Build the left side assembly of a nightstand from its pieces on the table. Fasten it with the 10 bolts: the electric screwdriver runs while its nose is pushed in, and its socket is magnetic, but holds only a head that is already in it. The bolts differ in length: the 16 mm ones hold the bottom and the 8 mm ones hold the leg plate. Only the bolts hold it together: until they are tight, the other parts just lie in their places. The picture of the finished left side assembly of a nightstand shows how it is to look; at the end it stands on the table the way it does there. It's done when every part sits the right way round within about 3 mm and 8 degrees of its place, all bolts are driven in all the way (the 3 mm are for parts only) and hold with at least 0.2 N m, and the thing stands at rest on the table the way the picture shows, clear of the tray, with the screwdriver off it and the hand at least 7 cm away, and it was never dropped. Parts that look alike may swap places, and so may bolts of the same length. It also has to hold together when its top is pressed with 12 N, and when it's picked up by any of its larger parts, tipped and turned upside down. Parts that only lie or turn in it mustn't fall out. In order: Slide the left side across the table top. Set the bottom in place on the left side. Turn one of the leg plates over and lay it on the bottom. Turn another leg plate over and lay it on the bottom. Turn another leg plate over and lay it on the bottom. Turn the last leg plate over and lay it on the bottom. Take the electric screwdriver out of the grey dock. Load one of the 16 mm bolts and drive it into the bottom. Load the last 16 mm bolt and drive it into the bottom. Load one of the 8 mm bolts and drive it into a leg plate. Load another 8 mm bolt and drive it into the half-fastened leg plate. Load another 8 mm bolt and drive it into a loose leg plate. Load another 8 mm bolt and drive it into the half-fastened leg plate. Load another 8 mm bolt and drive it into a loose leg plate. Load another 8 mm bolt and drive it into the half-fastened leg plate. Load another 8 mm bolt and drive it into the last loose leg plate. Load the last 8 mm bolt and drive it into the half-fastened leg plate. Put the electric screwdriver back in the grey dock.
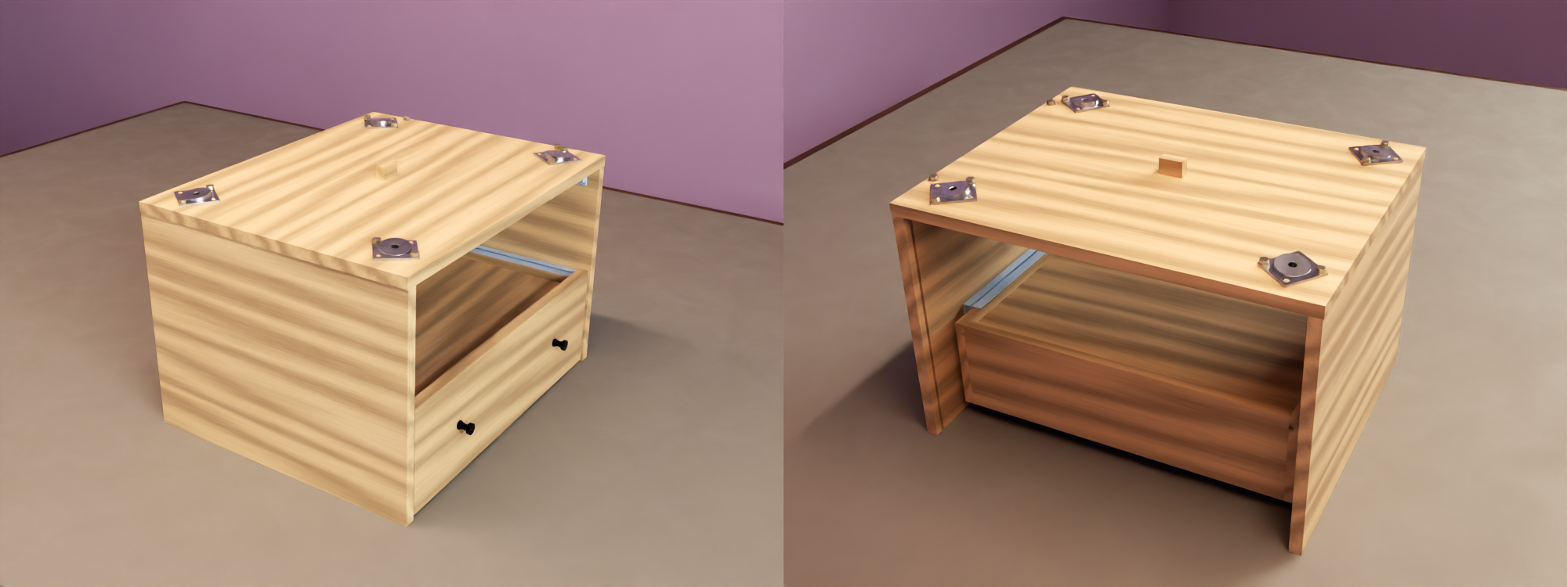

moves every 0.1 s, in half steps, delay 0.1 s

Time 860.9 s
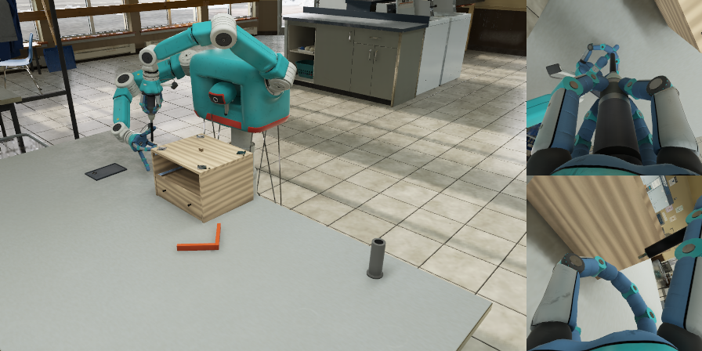C525 R385671682575512436439479424000t500495611i591500613m500505611r410500614e340629780 L390628679490599507575512435022t500515622i517500622m500480622r481500622e465552668

Lt499477485i464503472m497533477r537503471
Lt499477485i464503472m497533477r537503471
Lt499477485i464503472m497533477r537503471
Lt499477485i464503472m497533477r537503471
Lt499477485i464503472m497533477r537503471
Lt499477485i464503472m497533477r537503471
Lt499477485i464503472m497533477r537503471
Lt499477485i464503472m497533477r537503471
Lt499477485i464503472m497533477r537503471
Lt499477485i464503472m497533477r537503471
